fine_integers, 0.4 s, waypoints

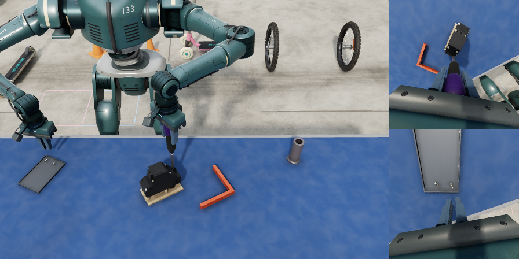R 364 -275 51, 0 1 -100, -20 -98 -1, 9. L 486 206 231, 0 1 -100, -73 -68 0, 35. Base. Camera 1233 290 1035, -69 -1 -72, 0 100 -1
36447,-27470,5097,-31200,3117,-68,908,48606,20566,23142,-28747,12538,18,3519,0,0,0

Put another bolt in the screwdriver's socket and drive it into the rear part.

36469,-27461,5102,-31202,3115,-58,954,48664,20565,22594,-28745,12530,-33,0,0,3,0
